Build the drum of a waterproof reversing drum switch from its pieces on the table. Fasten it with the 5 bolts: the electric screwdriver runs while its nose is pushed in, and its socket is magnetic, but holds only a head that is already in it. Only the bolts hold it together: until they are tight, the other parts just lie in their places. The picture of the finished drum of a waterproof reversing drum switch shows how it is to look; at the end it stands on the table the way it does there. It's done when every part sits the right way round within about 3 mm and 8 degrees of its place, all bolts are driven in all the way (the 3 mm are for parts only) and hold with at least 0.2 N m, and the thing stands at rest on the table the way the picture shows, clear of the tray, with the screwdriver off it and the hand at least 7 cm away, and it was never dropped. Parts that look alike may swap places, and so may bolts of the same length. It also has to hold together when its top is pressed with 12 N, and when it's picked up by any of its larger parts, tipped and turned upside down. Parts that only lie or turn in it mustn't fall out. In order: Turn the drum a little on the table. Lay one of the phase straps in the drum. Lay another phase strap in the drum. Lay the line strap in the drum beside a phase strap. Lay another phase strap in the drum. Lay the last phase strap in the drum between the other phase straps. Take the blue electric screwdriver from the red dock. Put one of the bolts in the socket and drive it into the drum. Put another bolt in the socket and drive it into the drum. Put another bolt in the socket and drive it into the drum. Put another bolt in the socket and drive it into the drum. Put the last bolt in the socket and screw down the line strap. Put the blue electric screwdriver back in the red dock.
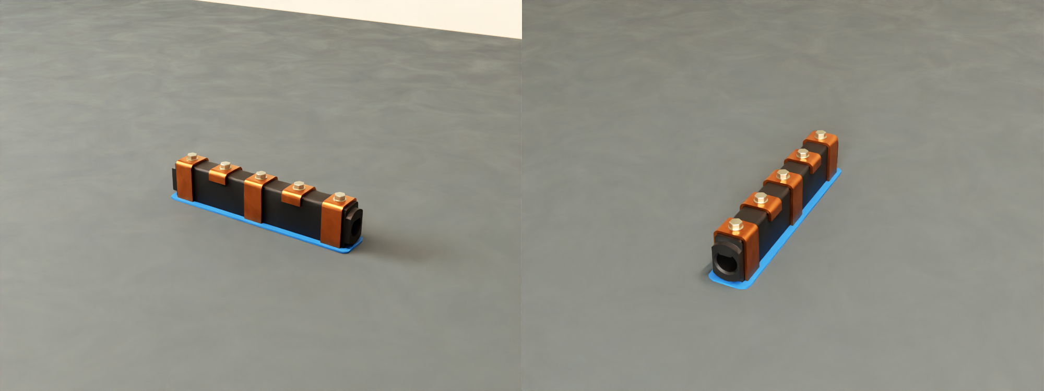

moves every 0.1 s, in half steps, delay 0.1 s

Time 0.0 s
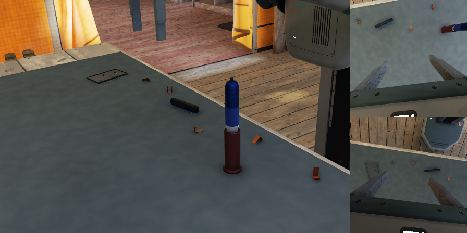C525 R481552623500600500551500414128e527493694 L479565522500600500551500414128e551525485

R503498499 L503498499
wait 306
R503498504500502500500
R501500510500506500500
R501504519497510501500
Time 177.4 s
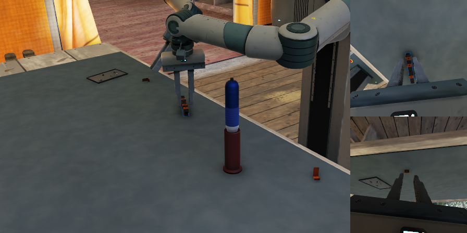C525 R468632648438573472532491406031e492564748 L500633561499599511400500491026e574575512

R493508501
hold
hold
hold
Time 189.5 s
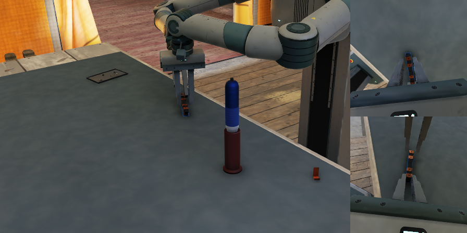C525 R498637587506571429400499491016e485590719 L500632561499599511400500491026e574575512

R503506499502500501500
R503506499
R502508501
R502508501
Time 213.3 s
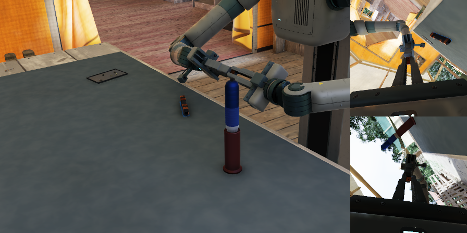C525 R536605551547494412564571530016e500624694 L536604550449499586439571464014e654589488

hold
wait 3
R500498509 L505498498
R493500521 L510496490
R488500530501500503500 L515496481
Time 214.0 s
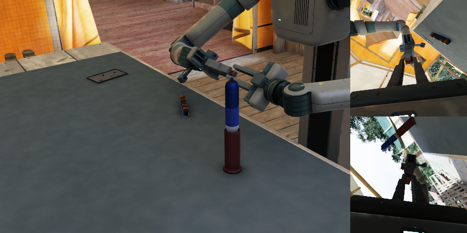C525 R536605551547494412564571530016e500624694 L537604550449499586439571465026e654589488

R483500534501500507500 L518498476
R482500529504500518500 L513500480
R479504522506500531500 L508500489
R472506519509498546500
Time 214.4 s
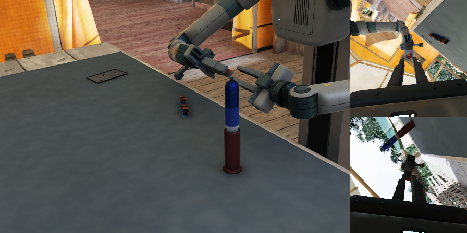C525 R533605556547498412560574530016e499622699 L539604546449499586439571464026e656588488

R465508522513496560500
R459510525515492572500
R453512527519488579500
R452516526520482580500
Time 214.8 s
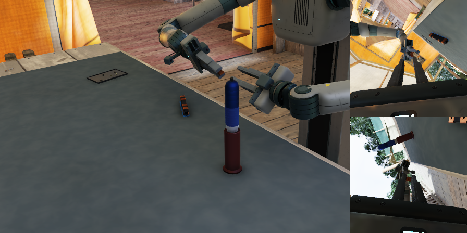C525 R528607559546520413530588537016e489606702 L539604546449499586439571465026e657588488

R450516525522476580500
R450518525523472579500
R450518525524466577500
R453518524524462573500
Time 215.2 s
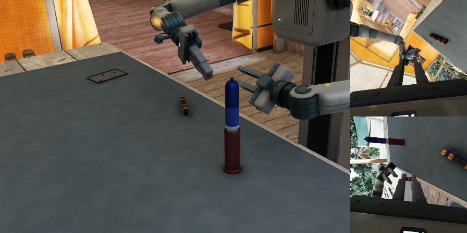C525 R519610563540550424483586548016e481588699 L539604546449499586439571465026e657588488

R453520524525458571500
R453522524527454567500
R453524524531452565500
R457526524533448561500
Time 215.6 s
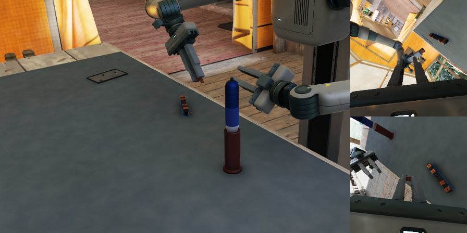C525 R511615567531575442439563548016e478574691 L539604546449499586439571465026e657588488

R460530524533444557500
R462534523535442553500
R462536520537440550500
R467538518538440543500
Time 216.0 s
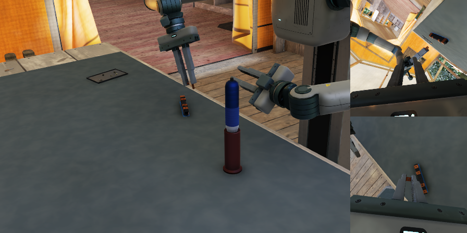C525 R503621571517594469408526529016e479561675 L539604546449499586439571465026e657588488

R473540515539442537500
R482538513536448531500
R488530509530458524500
R493522508523468517500
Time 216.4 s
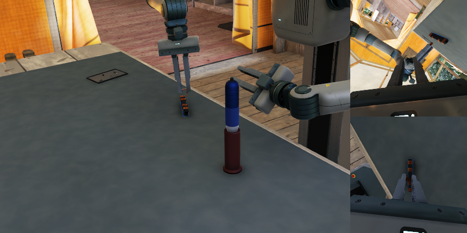C525 R500627572505599490400505503016e481558664 L539604546449499586439571465026e657588488

R497516505515478510500
R500510504509486505500
R501504503505494503500
hold
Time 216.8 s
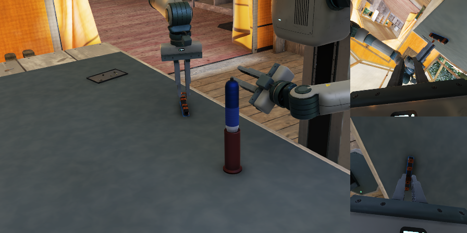C525 R499630573500600500400500491016e483556657 L539604546449499586439571465026e657588488

hold
hold
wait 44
R501502503
R500506504
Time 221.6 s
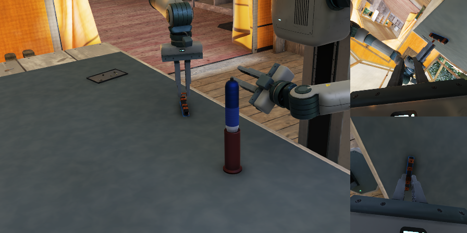C525 R499630573499600501400499490016e484556656 L539604546449499586439571465026e657588488

R502510505
R503512504
R503512504
R504512502
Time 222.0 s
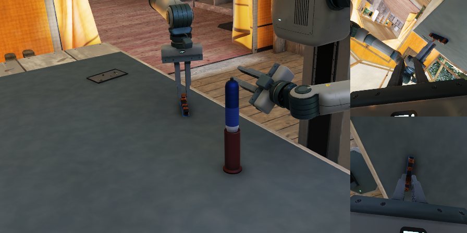C525 R499632573499600501400499490016e484557656 L539604546449499586439571465026e657588488

R501512503
R501512503
R499512502
R499512502
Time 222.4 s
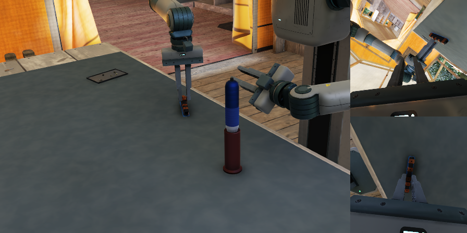C525 R499634573499600501400499490016e484558656 L539604546449499586439571465026e657588488

R499510502
R499510502
hold
R501506503
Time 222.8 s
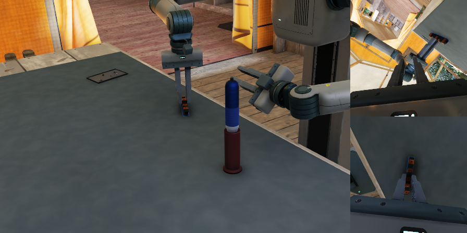C525 R499636573499600501400500490016e484560656 L539604546449499586439571465026e657588488

R501506503
R503508504
R501508503
hold
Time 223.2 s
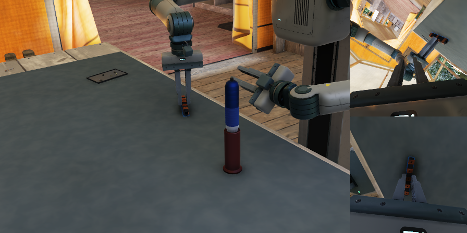C525 R499638573499600501400499490016e484561656 L539604546449499586439571465026e657588488

hold
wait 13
R501504503
R501506503
hold
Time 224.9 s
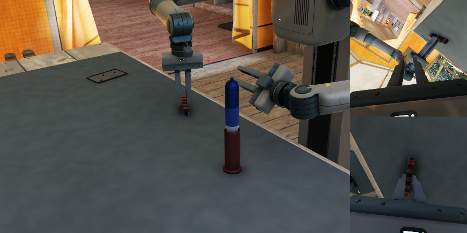C525 R499638573499600501400499490016e484561656 L539604546449499586439571465026e657588488

hold
hold
hold
hold
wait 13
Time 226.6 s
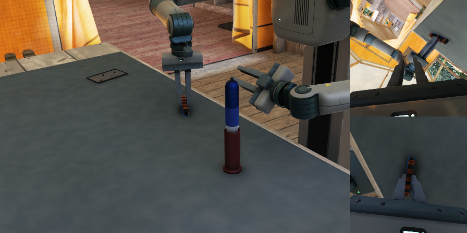C525 R499638573499600501400499490016e484561656 L539604546449499586439571465026e657588488

hold
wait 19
R501506503500500500510 L499498502498500499536
L499496497496500500500
L499492490490500501500
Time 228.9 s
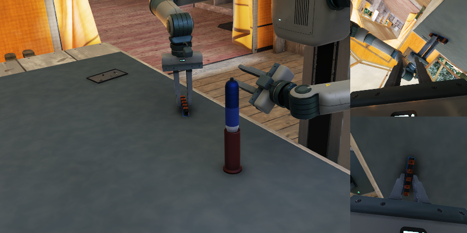C525 R499639573499600501400499490026e484561656 L539604546449500586439571464050e657588488

L499482477478500502500
L495472463469502503500
R501488503 L491460445455504503500
R501476503 L487450431443506503500
